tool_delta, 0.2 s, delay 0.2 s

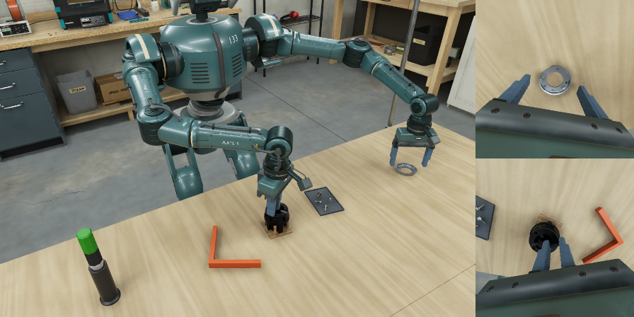R 65 626 688, -5 100 4, -53 0 -85, 18. L 539 685 955, 0 100 0, -99 0 11, 92. Base. Camera 721, -3 56 83, 100 5 0

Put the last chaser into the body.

R499500505500506501491 L500500500
